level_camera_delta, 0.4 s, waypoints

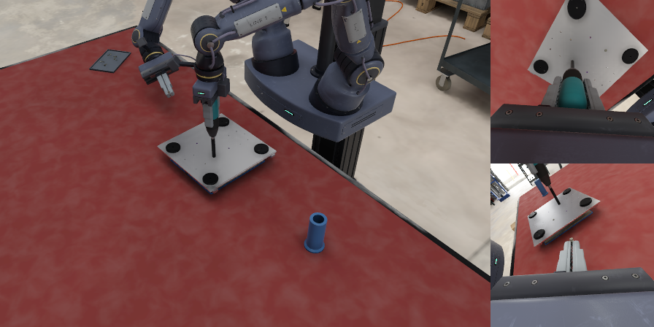R -229 783 1194, 40 36 -84, -90 32 -29, 2. L -81 698 950, 0 100 0, 30 0 95, 35. Base. Camera 872, 0 67 74, 100 0 0

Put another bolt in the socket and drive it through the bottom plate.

R518496470473492518498 L500503500500500500466 B500501500
